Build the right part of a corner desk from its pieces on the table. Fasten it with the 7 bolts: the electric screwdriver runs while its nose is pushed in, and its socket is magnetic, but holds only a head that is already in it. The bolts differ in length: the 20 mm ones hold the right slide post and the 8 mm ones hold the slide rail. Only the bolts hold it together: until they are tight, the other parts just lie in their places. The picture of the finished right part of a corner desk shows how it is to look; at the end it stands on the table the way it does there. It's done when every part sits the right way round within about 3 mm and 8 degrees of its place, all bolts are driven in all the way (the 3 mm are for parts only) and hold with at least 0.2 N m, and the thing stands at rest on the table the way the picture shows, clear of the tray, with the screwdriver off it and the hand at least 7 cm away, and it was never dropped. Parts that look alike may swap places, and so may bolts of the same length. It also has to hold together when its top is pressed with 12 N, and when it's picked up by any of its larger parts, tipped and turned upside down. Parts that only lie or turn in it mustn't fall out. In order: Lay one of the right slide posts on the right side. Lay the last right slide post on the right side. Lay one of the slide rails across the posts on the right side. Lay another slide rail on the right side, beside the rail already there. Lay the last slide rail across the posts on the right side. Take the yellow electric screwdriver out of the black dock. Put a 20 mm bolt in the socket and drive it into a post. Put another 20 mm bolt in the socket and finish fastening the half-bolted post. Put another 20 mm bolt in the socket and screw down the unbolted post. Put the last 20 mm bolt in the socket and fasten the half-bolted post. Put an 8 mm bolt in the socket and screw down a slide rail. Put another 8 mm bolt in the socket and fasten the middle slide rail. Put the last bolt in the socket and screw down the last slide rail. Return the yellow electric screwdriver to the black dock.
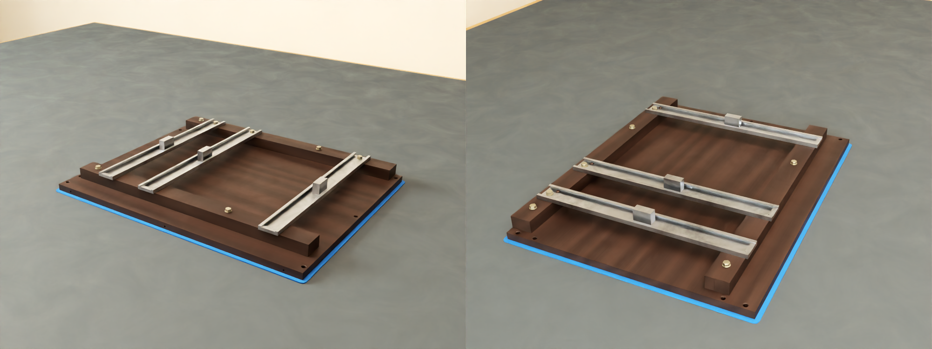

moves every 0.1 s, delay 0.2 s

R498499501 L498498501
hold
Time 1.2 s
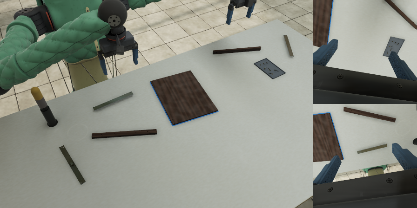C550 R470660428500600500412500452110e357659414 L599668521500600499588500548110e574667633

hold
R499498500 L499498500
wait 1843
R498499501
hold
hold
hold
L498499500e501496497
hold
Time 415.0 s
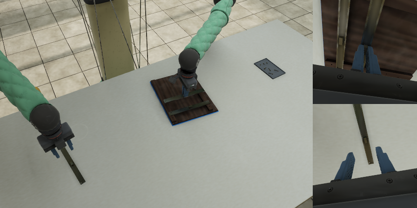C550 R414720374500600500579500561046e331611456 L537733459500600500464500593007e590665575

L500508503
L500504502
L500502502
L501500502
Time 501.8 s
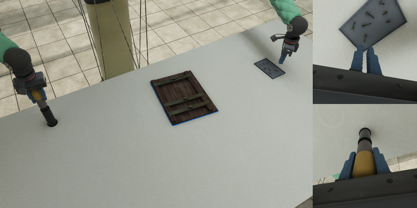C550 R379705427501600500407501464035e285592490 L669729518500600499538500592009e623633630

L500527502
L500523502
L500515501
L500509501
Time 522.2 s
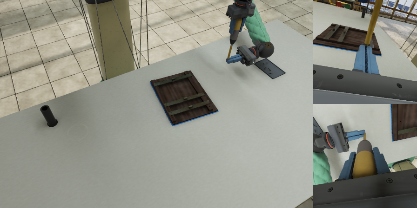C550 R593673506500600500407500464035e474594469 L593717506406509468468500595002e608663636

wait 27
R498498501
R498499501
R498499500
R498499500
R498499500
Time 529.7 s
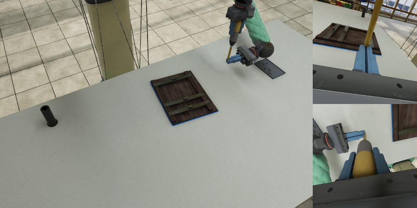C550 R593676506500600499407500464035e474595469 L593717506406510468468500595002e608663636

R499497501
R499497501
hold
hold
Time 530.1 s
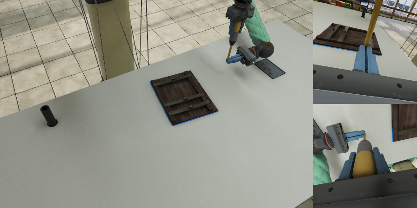C550 R593675506500600500407500464035e474595469 L593717506406510468468500595002e608663636

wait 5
R499498501
hold
hold
hold
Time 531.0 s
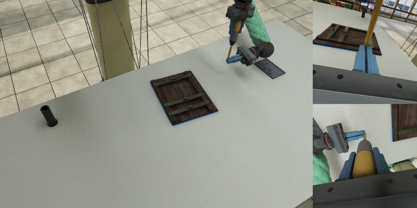C550 R593675506500600499407499464035e474595469 L593717506406509468468500595002e608663636

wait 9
L499497501500500500514
L498498501500500500511
hold
hold
hold
hold
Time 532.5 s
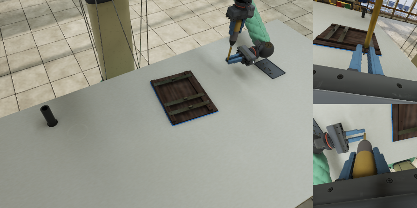C550 R593675506500600500407500464035e474595469 L593717506406509468468500595013e608663636

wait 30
L500498501
L503498502
R498497500 L507497504
R496492496 L512495505
R494486491 L518492506501500499503
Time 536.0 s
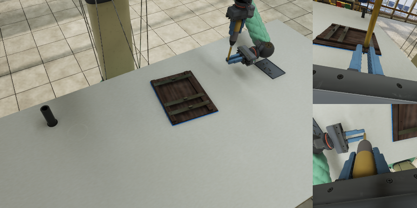C550 R593675506500600500407500464035e474595469 L594717506406509468468500595013e608663636

R489486479 L527491509504500495500
R483491467 L536492512508500490500
R479496459 L539496513513500482495
R478501458 L539499512517499476494
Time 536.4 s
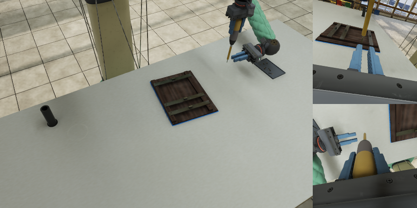C550 R590672499500600500407500464035e468593465 L604714509406515468468498595016e611657638

R478504456 L537502511519498473500e519465494
R479505457 L534504510520497473500
R479507457 L532504510519497473500
R479510458 L532505511519496472500
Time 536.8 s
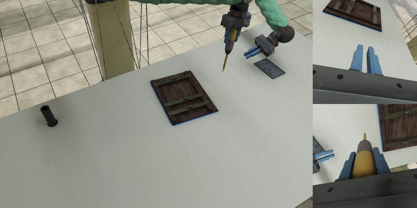C550 R582673481500600500407500464035e457594458 L620715514418552475463485592010e620642640

R480512460 L530505510518495472500
R480514461 L530505508517495471503
R481518463500501500500 L529506509516494471500
R483522465 L528506509515494471500
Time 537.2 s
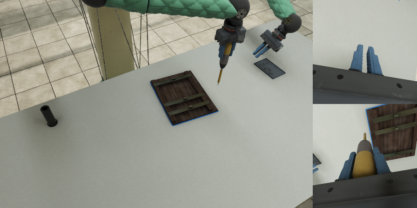C550 R574679463500600500407500464035e448597453 L635718518447584490449478583010e624632639

R487522474 L527506509514493471496e503493480
R491520484 L526507509514493470500
R495515493 L523508508512494471500
R497510497 L520510507510495474500
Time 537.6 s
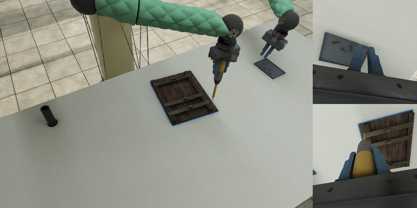C550 R568688450500600500406500465035e445601452 L646721522482598506435484574010e625627637

R498505500 L514511506508496481500
L507511503505497488500
L501507501
hold
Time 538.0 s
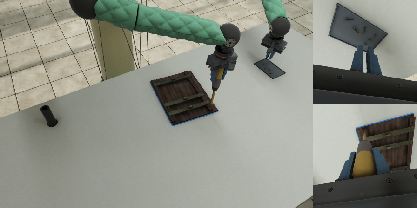C550 R567694448500600500406500465035e444605452 L655726525516596521426498567009e625627632

hold
hold
hold
hold
hold
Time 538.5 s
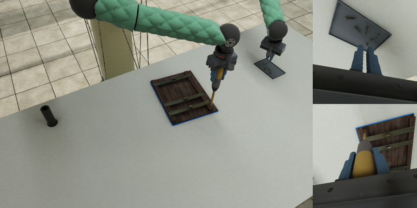C550 R568694448500600500406500465035e444605452 L656728525520595523425500566009e625629630

hold
hold
L499498501
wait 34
R498498502
R497499503
R496500504
R496500504
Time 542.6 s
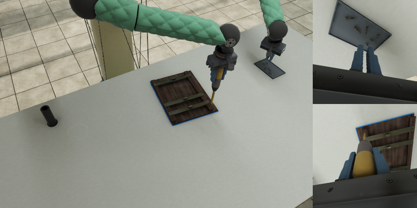C550 R567695448500600500407500464035e444605452 L656728525520595523425500566009e625629630

R497500502
R498500501
R498500501
R498499501
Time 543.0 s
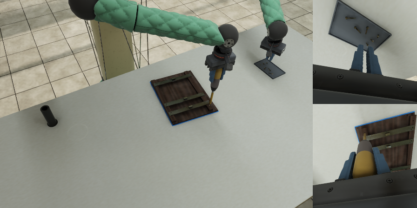C550 R566696449500600500407500464035e444605452 L656728525520595523425500566009e625629630

R498499500
R498500500
hold
hold
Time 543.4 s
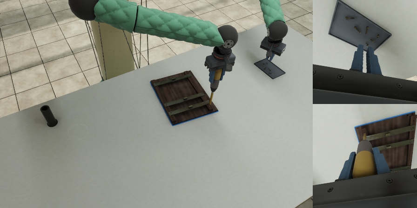C550 R566697449500600500407500465035e443606452 L656728525520595523425500566009e625629630

hold
hold
hold
hold
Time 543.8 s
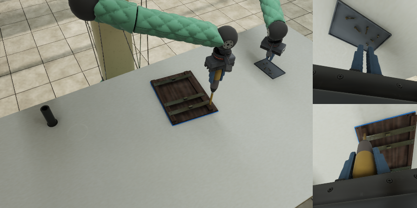C550 R566697449500600500407500465035e443606452 L656728525520595523425500566009e625629630

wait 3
R499499501
R499502501
R498504501
R498503500
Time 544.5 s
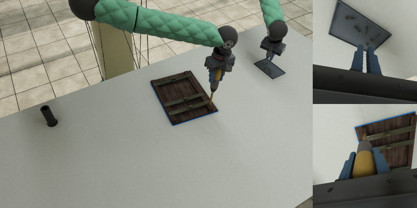C550 R566697449500600500407500465035e444606453 L656728525520595523425500566009e625629630

R498503500
R498503501
R498504501
R498504501
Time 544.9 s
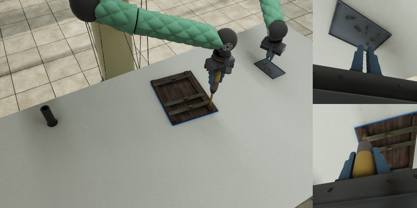C550 R566699449500600500406500465035e444608453 L656728525520595523425500566009e625629630

hold
R498503501
hold
R498503501
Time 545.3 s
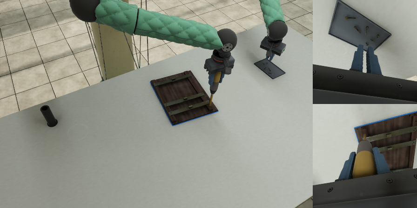C550 R566700449500600500406500465035e444608453 L656728525520595523425500566009e625629630

R498503501
hold
hold
hold
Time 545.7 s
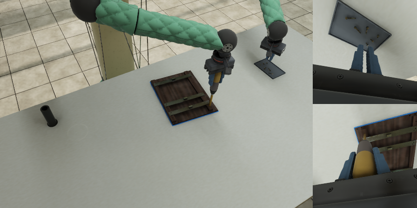C550 R567700449500600500406500465035e444608453 L656728525520595523425500566009e625629630

hold
R498503501e508513506
hold
hold
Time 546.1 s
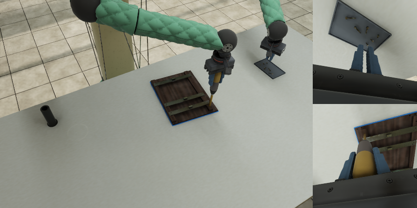C550 R567700449500600500407500465035e444609453 L656728525520595523425500566009e625629630

R498503500
hold
hold
hold
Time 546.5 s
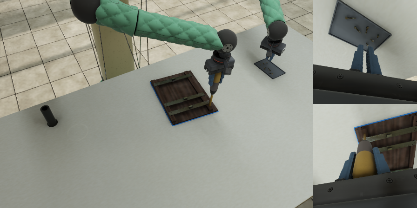C550 R567701449500600500406500465035e444610453 L656728525520595523425500566009e625629630

R498503501
hold
hold
hold
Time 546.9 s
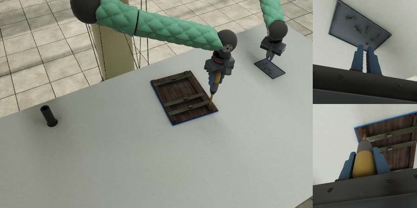C550 R567701449500600500406500465035e444610453 L656728525520595523425500566009e625629630

R498503501
hold
hold
hold
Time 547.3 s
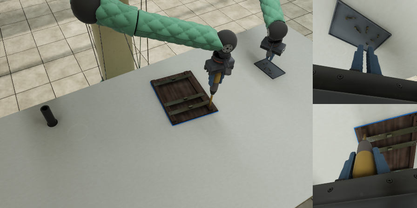C550 R567701449500600500406500465035e444610453 L656728525520595523425500566009e625629630

R498503501
hold
hold
R498503500
